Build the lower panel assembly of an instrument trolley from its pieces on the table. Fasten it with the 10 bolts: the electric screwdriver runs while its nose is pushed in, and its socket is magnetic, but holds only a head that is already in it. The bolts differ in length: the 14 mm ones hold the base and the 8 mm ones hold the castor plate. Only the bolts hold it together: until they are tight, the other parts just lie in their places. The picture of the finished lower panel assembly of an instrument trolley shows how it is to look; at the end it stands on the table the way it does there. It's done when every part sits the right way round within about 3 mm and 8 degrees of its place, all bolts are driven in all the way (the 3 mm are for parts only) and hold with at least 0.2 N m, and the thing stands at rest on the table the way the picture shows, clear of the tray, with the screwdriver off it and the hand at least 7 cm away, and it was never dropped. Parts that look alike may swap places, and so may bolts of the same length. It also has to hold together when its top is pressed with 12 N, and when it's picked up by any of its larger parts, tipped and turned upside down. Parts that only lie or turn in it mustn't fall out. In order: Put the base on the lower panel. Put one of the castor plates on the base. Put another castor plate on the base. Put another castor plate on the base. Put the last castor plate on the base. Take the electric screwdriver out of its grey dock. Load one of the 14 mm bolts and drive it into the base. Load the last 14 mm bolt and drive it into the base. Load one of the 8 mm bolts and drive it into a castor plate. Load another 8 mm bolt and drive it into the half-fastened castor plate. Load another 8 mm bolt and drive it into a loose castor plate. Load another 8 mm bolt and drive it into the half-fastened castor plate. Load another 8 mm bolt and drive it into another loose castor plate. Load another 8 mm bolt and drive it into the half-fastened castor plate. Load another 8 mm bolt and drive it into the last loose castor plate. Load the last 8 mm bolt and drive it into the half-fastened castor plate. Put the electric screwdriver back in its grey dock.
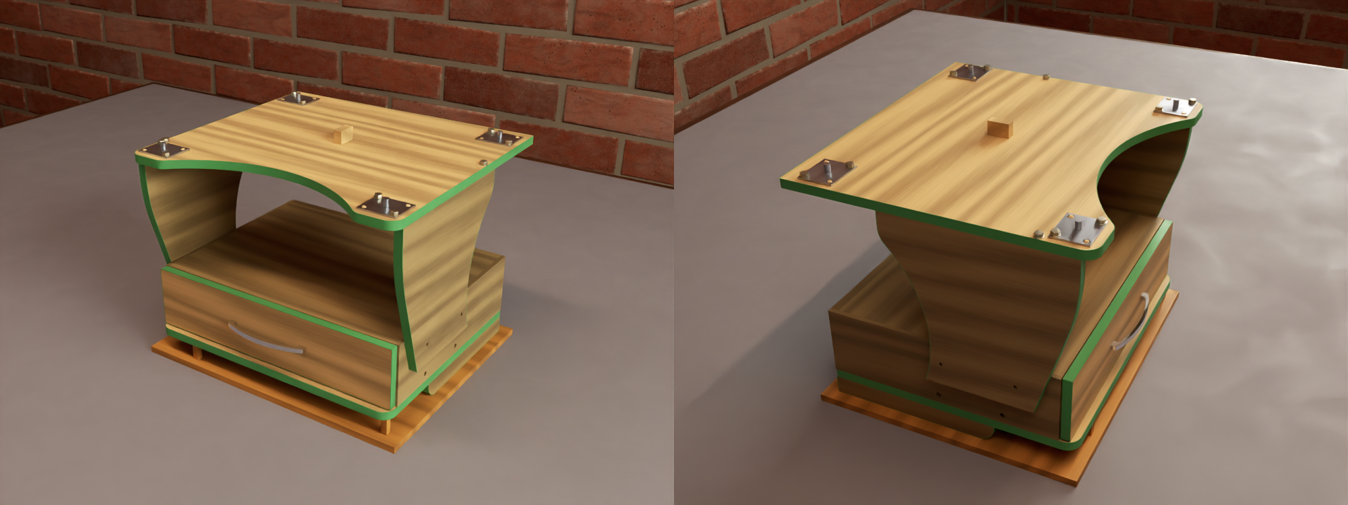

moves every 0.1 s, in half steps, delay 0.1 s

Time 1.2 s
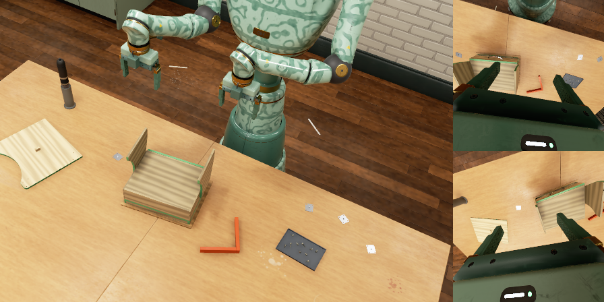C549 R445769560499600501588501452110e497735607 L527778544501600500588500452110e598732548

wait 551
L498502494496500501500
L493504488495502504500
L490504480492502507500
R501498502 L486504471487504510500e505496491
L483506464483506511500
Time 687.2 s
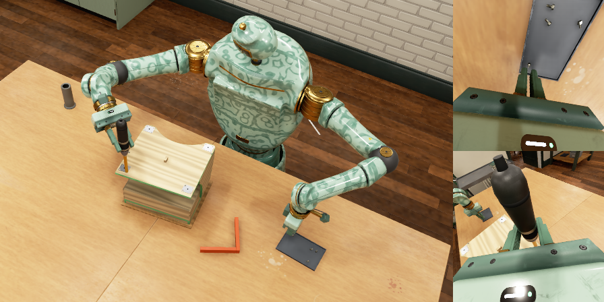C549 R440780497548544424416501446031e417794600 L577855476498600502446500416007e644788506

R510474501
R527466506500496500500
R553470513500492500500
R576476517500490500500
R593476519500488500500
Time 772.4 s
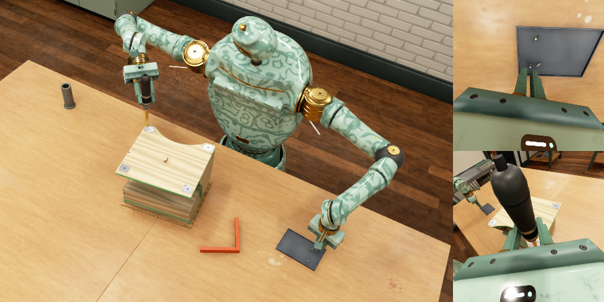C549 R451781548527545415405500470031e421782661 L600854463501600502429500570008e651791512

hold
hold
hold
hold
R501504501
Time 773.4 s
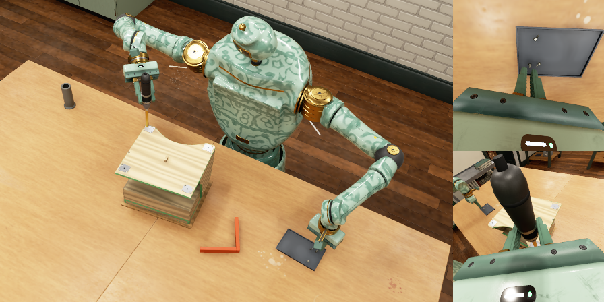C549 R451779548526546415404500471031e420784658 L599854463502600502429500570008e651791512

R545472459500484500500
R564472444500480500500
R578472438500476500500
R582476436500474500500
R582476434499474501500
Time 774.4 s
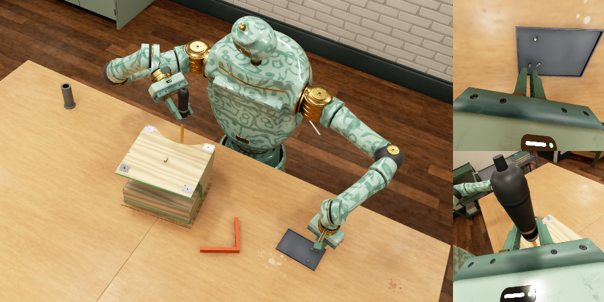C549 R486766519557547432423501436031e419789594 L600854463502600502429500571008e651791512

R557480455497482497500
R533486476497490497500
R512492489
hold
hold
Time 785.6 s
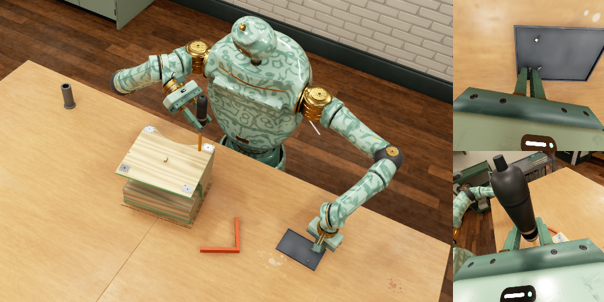C549 R499762509566545440433501426031e427786580 L600859463502600502429500570008e651793512

hold
hold
L499500501500500500497
hold
L501498501500500500497
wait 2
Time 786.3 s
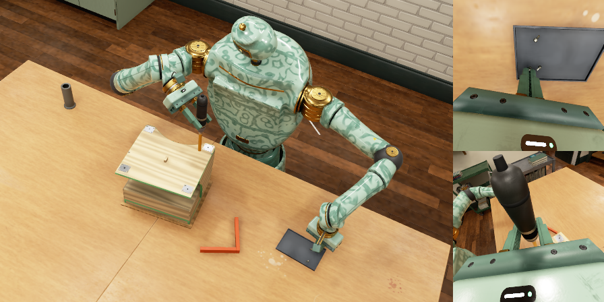C549 R499762509566545440433501426031e427786580 L600859463502600502429500571002e651793511

L499498501500500500507
hold
hold
L501500501500500500507
hold
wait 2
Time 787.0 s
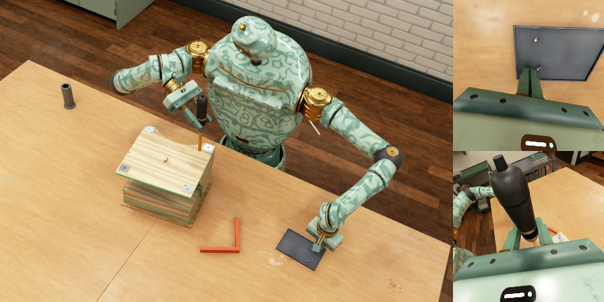C549 R499762509566545440433501426031e427786580 L600859463502600502429500571002e651793511

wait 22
L500498500500500500490
L500494500
L501486501
L501472501
L499460501500502503500
L483456509502506507500
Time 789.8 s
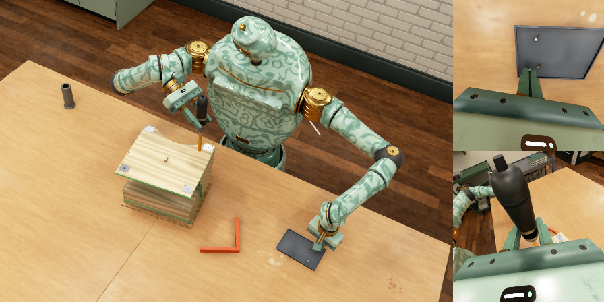C549 R499762509566545440433501426031e427786580 L600856463502600502429500571002e651792512

R500496500500502500500 L464458519505512512500
R499496499500506500500 L441460530508522521500
R497496500500510500500 L421458537511528529500
R499496501500512500500 L413454543512532535500
R499496501500510500500 L410452543509532538500
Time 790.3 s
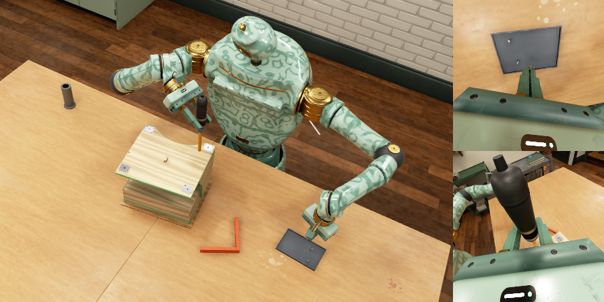C549 R498762508564545438430502429031e427786580 L588845469488599508441486580002e650790511

R500496503500506500500 L409450541508532539500
R499496501500504500500 L407448540505532539500
L403446542503532541500
L402446543501530541500
L404446543499528543500e479502484
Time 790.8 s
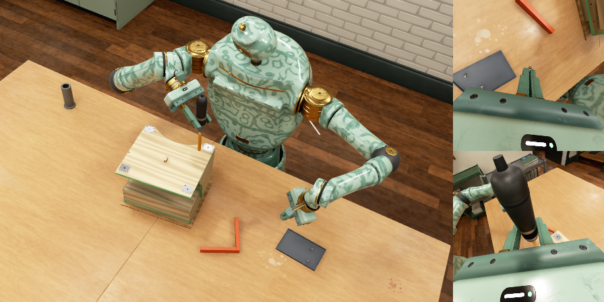C549 R498762508560545434426502433031e427785581 L564832479460589521475467591002e646791508

L407448546498528544500
L409448544498526544500
L409450541495524544500
L409450541494522546500
L409448541492520547500
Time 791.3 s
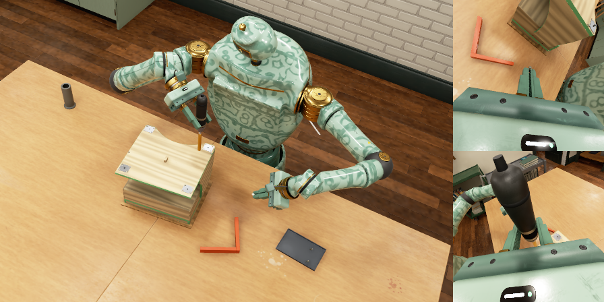C549 R498762508560545434426502433031e427785580 L540818491437570532511467594002e640793503

L407444543490518547500
L407442543490516547500
L410442543490516547500e452524481
L417444541488512546500
L427454536489508539500
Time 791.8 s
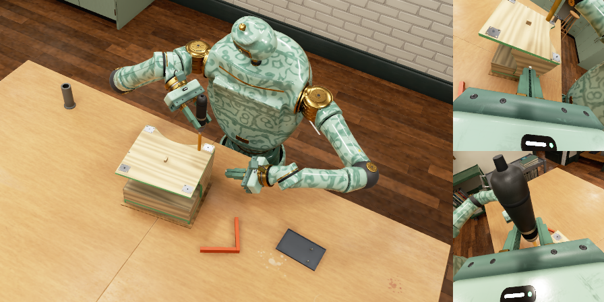C549 R498762508560545434426502433031e427785581 L517804502419543540538486591002e628799497

L436466532492506530500
L447480523494504519500
L456490516498500509500
L463496515
L470500516
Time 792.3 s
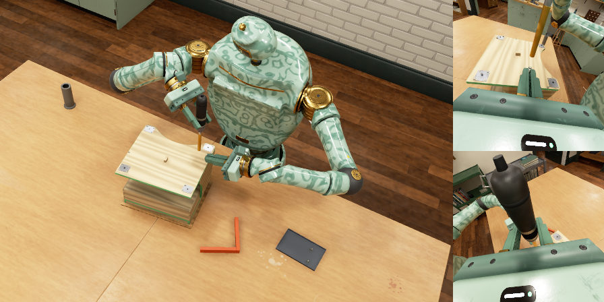C549 R498762508560545434426502433031e427785581 L501797509414527542544501590002e616803494

L479500511
L489500506
L497498503
hold
hold
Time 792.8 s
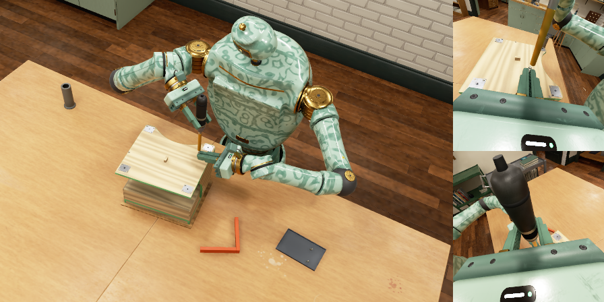C549 R498762508560545434426502433031e427785581 L496797511413527542544501590002e612803493

hold
hold
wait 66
R499500499500512500500
R496502496500526500500
R496504496500532500500
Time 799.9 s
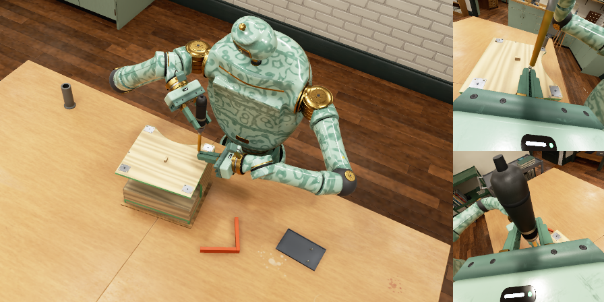C549 R498762508556546431422502438031e426784581 L496797511413527542544501590002e612803493

R497506500500532500500
R499504501500528500500
R499502501500520500500
R499502501500514500500
R500498503500500500500
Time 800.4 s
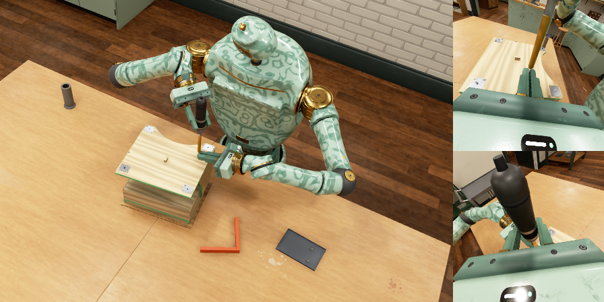C549 R497763507538545420409502458031e426780582 L496797511413527542544501590002e612803493

hold
hold
R501498501 L501498501
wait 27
R501498501500498500500
R501498501500496500500
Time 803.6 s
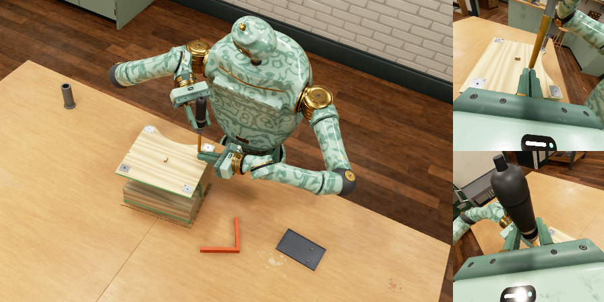C549 R497763507540545420410502457031e426780582 L496797511413527542544501590002e612803493

R503500500500496500500
R503500500500496500500
R503500500500494500500
R501498501500492500500
R501496501499494499500
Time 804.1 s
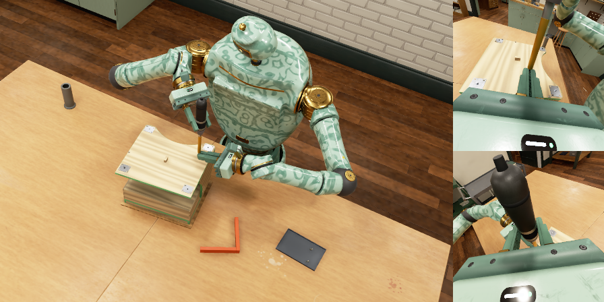C549 R497764506543546422412502453031e426781582 L496797511413527542544501590002e612803493

R501498501499496499500
R501498501497500500500
R501500501497504500500
R499500501500510500500
R499500501500514500500
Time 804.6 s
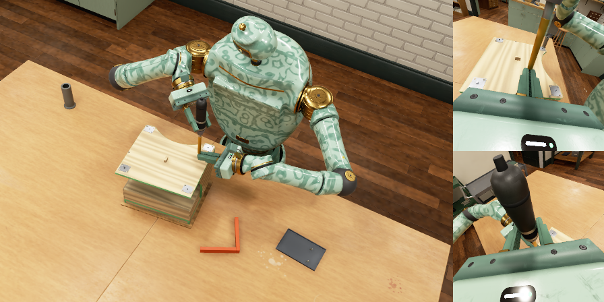C549 R497764507543545422412502452031e426782582 L496797511413527542544501590002e612803493

R499498501499514501500
R499500501499514501500
R499500501500514500500
R499498501500512500500
R501498501
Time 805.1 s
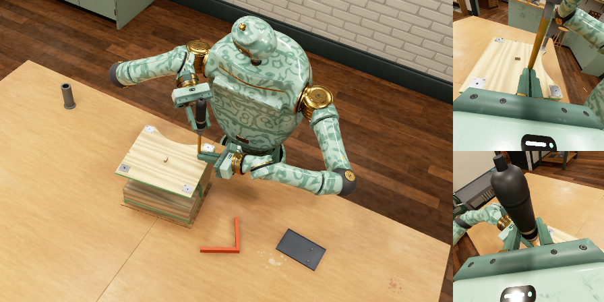C549 R497764506533545417407502464031e427779582 L496797511413527542544501590002e612803493

hold
hold
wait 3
Re496494507
hold
hold
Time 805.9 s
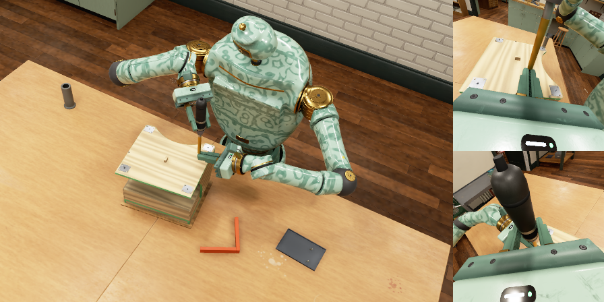C549 R497764506532545417406502465031e427777582 L496797511413527542544501590002e612803493

hold
hold
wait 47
L501498501500500500514
L501498501500500500508
hold
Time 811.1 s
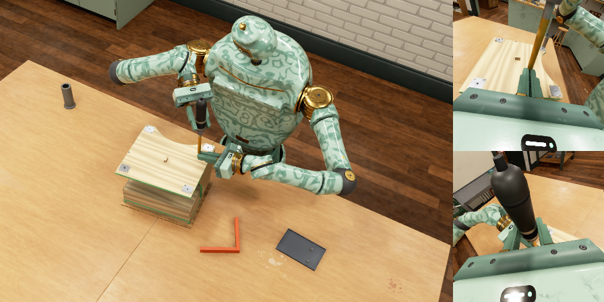C549 R497764506532546417406502465031e427777582 L496797511413528542544501590003e612803493

hold
hold
hold
hold
L504498501
R500498503 L510496498
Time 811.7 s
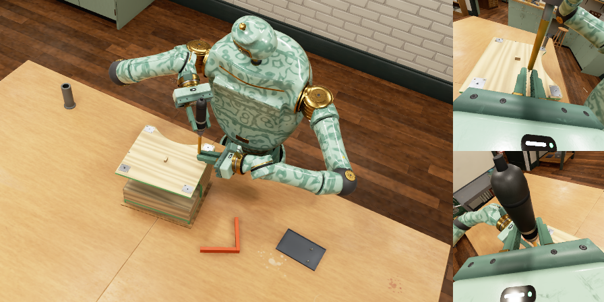C549 R497764506532546417406502465031e427777582 L496797511413527542544501590009e612803493

L524492492
L536488484
L547490478500500497500
L553498477502500491500
R497498503 L562514476503496481500
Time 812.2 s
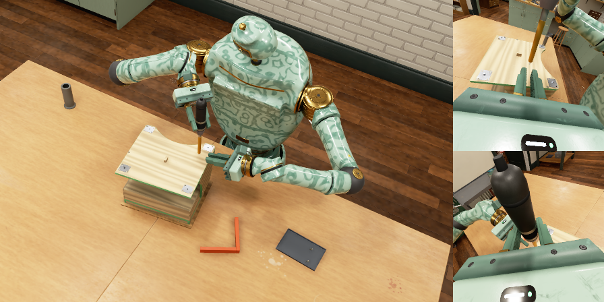C549 R497764506532546417406502465031e426777582 L505796506414529542543500590009e618802495

R492498509 L575534471504494469500
R476500524 L585546466505492459500
R455504541 L590548463505490456500
R438508554499498501500 L590550463506488454500
R427512563 L590552463503486455500
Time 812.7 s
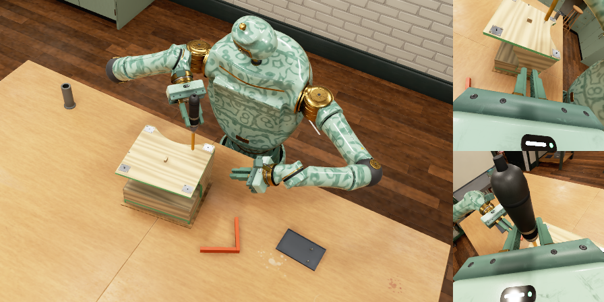C549 R490765512532545417406502465031e423779588 L525805498423552537534483593009e632796499

R423514568500498500500 L590554457502484453500
R423514568500498500500 L591556456501482455500
R421514566 L593554454501482455500
R421512563499498501500 L595552454499480456500
R427510560 L596552457496478456500
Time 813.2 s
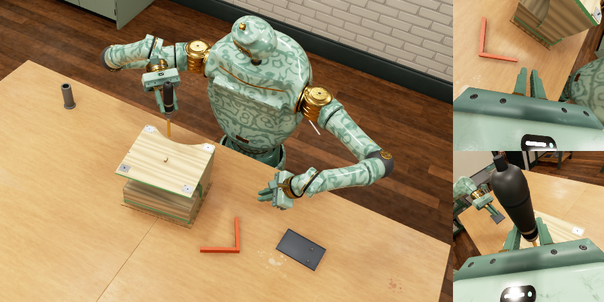C549 R469769529533545417407501464031e413788614 L549819486445578528510472596009e641791504

R434508559501498501500 L594556461496478456500
R448510545501498501500 L594556461495476458500
R469516528500498500500 L596552457492476458500
R487518515 L594550453489476458500
R496518507 L592552451488474460500
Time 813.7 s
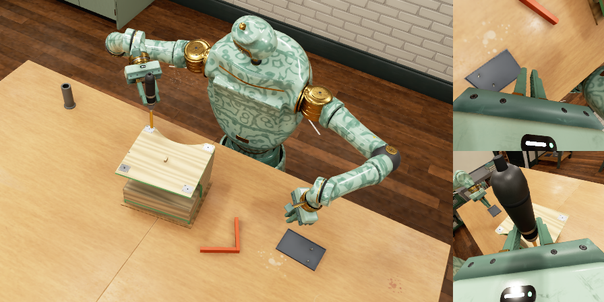C549 R456773540534545417407501462031e414790638 L573834475472595516480478595009e647789508

R500516503 L591552456487474461500
R500510503 L589548462487476464500
R500504503 L572544471489480471500
L547540481491486481500
L525538487494494489500e499500499
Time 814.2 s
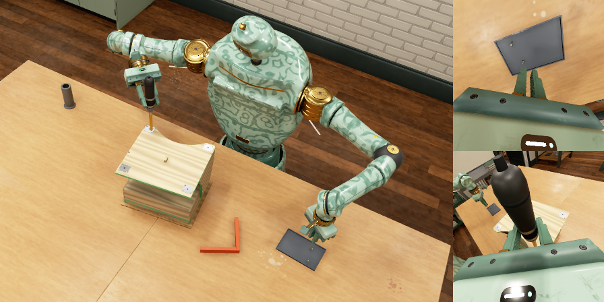C549 R456777541534545417407501462031e414791642 L594847466499600503456497590009e650790510

L511536494497498494500
L501526499
L500516503
L499506501
L500502500
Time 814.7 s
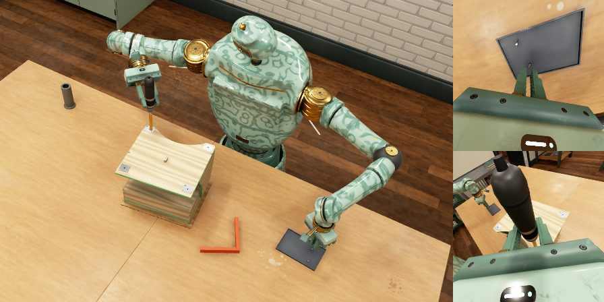C549 R456777541534545418407501462031e414791642 L596854465503600501455500589009e649791510

hold
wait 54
R501498501
R503500503
R503502503
R502502504
